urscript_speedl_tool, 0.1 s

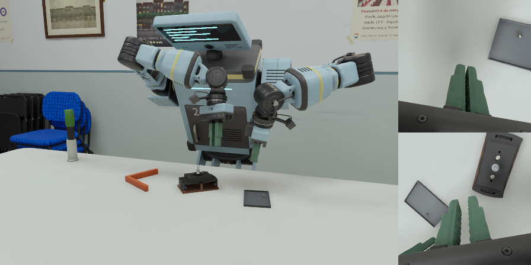R 52 241 1007, -3 96 -28, -69 18 70, 11. L 176 286 993, -12 95 29, -23 26 -94, 2. Base. Camera 397, 0 20 98, 100 0 0

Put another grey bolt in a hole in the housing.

speedl(in_tool([-0.010, -0.072, -0.066, 0.59, 0.27, -1.33]), a=5) # right
rq_move(229) # right
speedl(in_tool([-0.029, 0.020, -0.067, 0.42, -0.46, 1.34]), a=5) # left
rq_move(247) # left
set_base([0.000, 0.000, 0.00])
